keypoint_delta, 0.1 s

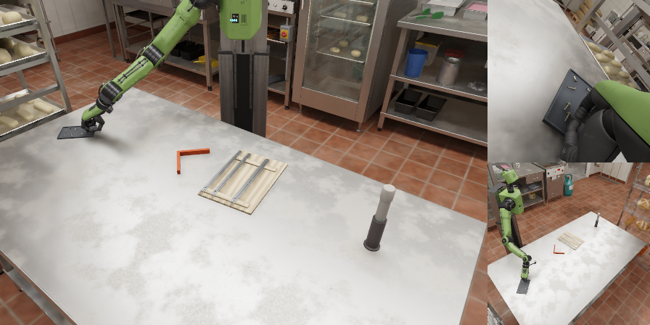R -659 845 1379, -7 99 9, -99 -6 -11, 0, tips 18 45 104, 18 56 109, 7 45 63, -10 43 56. Base. Camera 845, 0 59 81, 100 0 0

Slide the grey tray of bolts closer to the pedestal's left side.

R522502499505500497505501498t501504498i503487493m500500500r500500500 B500500500
